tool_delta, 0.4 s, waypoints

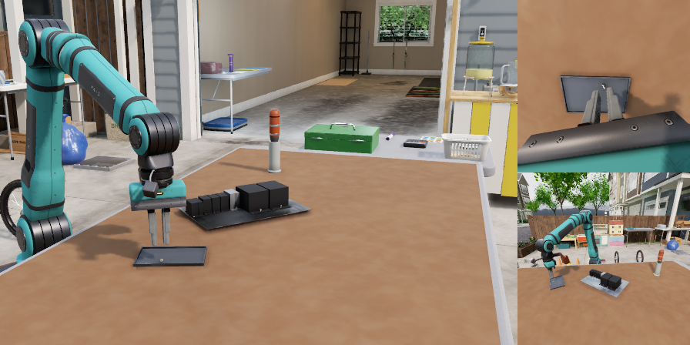R -210 420 1087, 0 100 0, -96 0 -27, 13. Camera 475, 0 25 97, 100 0 0

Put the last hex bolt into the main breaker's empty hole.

R501499539500500502500
